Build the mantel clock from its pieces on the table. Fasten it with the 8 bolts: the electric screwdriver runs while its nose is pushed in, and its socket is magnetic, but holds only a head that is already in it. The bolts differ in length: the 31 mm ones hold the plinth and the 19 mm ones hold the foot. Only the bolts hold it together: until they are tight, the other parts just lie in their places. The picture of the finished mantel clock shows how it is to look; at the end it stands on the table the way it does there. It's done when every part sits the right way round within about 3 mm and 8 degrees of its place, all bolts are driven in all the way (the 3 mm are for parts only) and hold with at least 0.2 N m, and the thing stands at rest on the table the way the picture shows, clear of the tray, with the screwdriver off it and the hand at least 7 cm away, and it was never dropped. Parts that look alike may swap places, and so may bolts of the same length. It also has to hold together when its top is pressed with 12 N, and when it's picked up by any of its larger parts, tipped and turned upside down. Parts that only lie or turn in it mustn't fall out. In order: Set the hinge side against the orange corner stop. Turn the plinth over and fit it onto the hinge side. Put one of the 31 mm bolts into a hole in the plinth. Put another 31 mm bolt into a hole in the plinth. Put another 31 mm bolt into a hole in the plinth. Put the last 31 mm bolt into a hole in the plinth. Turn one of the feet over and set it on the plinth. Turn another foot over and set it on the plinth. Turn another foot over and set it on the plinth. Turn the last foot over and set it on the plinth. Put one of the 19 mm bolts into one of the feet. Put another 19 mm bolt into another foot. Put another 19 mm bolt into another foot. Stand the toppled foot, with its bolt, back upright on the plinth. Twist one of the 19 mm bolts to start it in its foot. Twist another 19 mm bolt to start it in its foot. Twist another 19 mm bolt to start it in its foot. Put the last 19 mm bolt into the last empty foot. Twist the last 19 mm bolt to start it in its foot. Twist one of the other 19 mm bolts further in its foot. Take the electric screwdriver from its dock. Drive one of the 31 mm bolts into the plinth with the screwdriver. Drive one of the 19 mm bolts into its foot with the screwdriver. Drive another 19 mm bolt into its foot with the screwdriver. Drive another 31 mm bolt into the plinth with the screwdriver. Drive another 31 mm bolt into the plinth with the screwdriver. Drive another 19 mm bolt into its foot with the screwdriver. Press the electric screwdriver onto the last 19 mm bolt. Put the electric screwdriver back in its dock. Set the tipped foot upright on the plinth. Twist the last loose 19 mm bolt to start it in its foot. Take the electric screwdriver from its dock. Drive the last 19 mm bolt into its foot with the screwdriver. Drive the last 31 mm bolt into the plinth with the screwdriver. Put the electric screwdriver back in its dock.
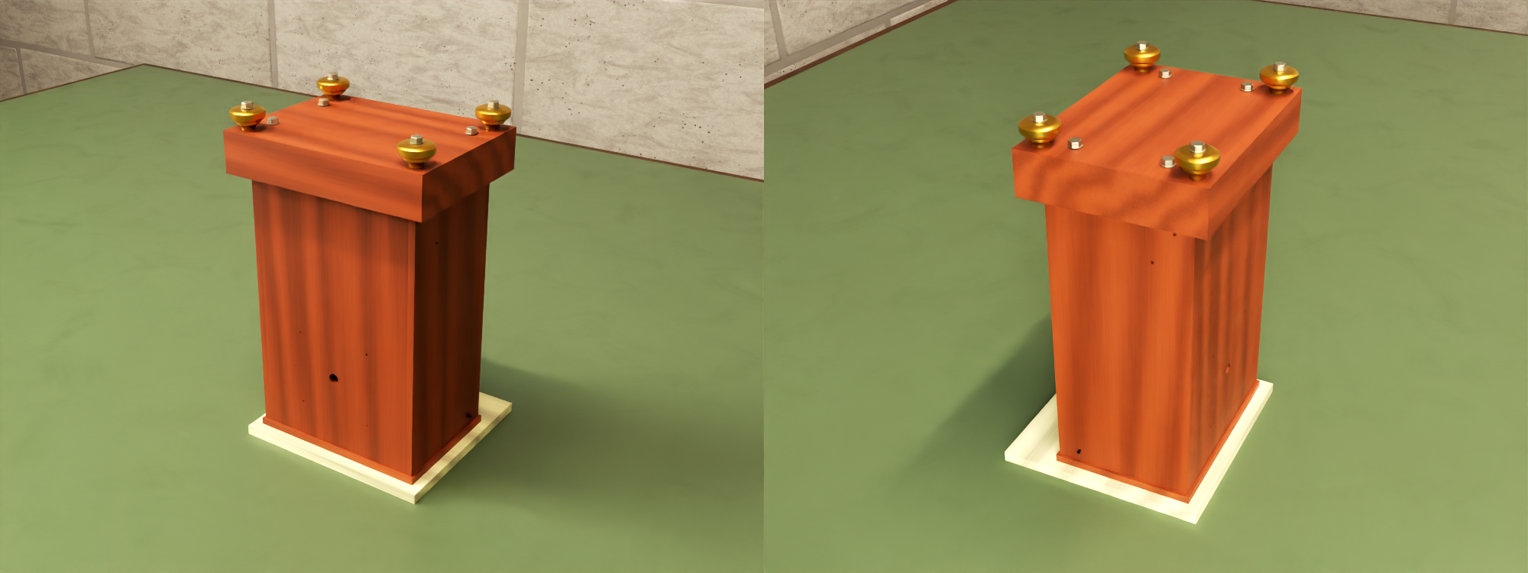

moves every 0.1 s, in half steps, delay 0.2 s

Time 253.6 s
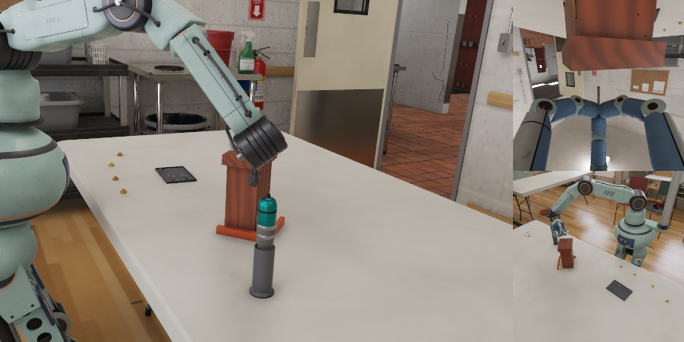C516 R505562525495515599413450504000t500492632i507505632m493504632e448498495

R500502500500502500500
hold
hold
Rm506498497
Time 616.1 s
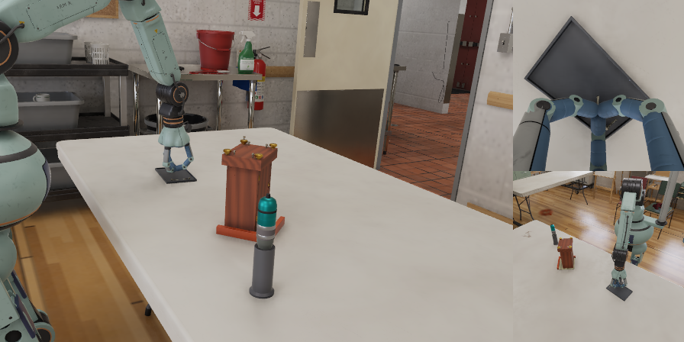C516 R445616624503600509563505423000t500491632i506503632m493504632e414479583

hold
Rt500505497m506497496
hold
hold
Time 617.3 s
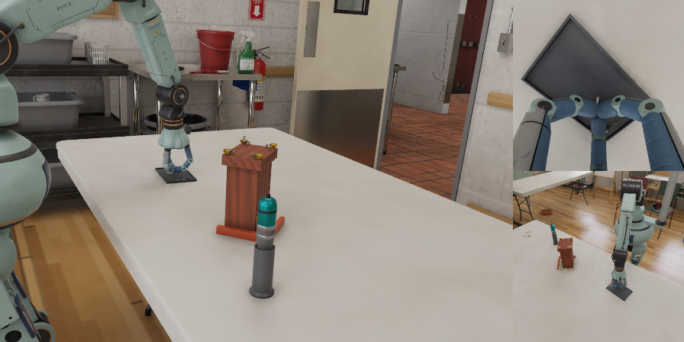C516 R445618624503600509563505422000t500492632i506503632m494504631e415482584

R500504500t500500501i501500500m500501500
Rt500498500i502501500m498501500
Rt500497500i503502500m497502500
hold
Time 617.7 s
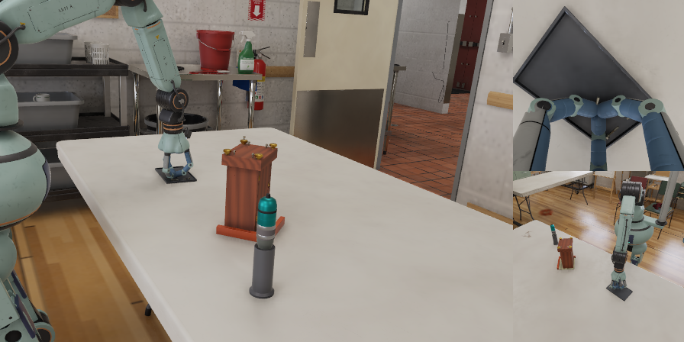C516 R445620624503600509563505422000t500491633i506503632m494504631e416483584

Ri503502500
Rm499500501
Ri502501501m499500501
hold
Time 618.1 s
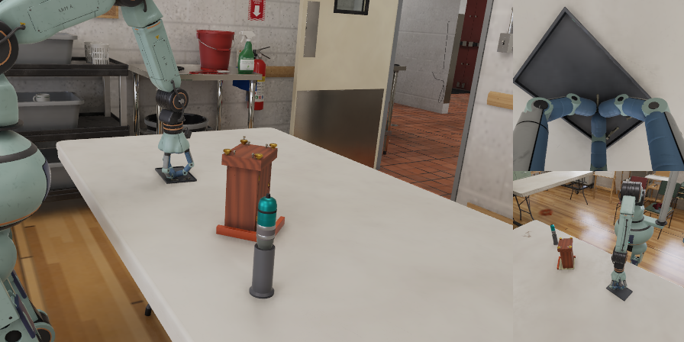C516 R445620624503600509563505422006t500488633i509505632m491506631e416483584

Rt500499500i501501501m498501501
Rt500496500i503502501m496502501
Ri503502500
R500496500t500498500
R500492500
R500488500
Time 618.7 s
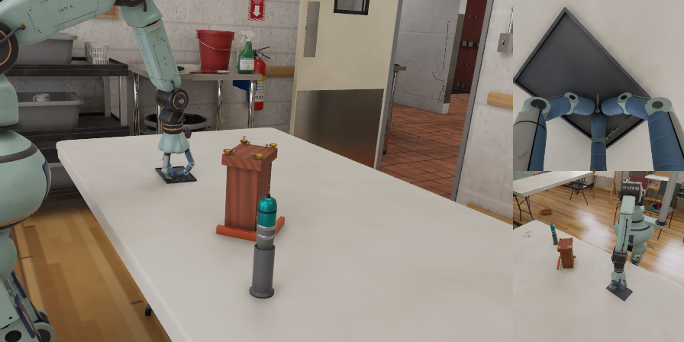C516 R445620624503600509563505422014t500485633i513507633m487507633e415482584

R500484500
R500484500
R500482500
R500486500
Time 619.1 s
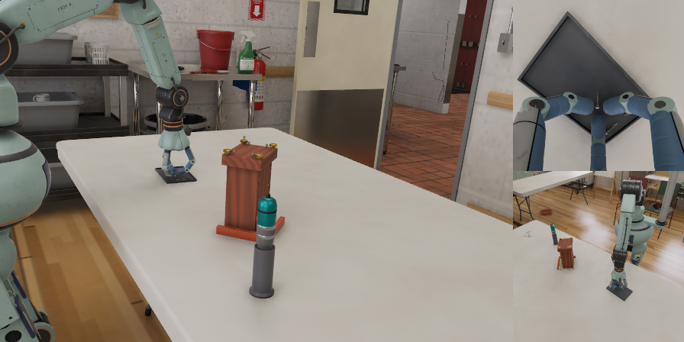C516 R445617624503600509563505423015t500485633i513508633m487508633e415480583

hold
hold
R500500500
hold
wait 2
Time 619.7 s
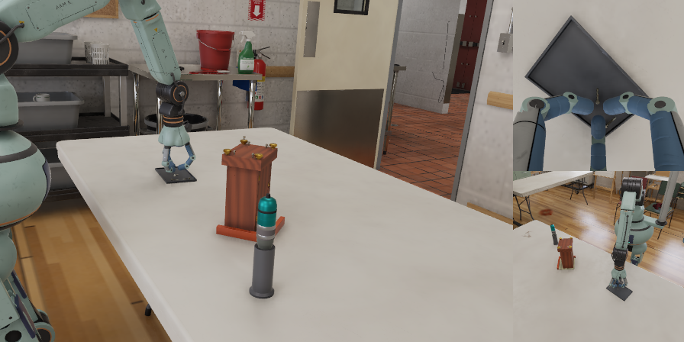C516 R445615624503600509563505423015t500485633i513508633m487508633e414478583

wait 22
R500502500498500501500
R500504500493500503500
R498508501485500506500
R499512503481500506500
R501512502483502505500
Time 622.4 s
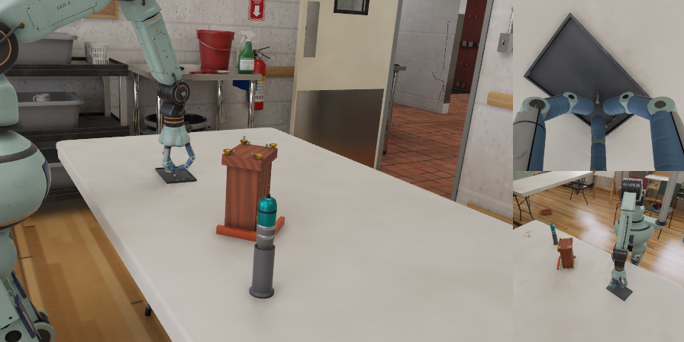C516 R445616624500600503563502422015t500485633i513508633m487508633e414481584

R500514500485502506500
R500516500489500505500
R500516500
R500514500
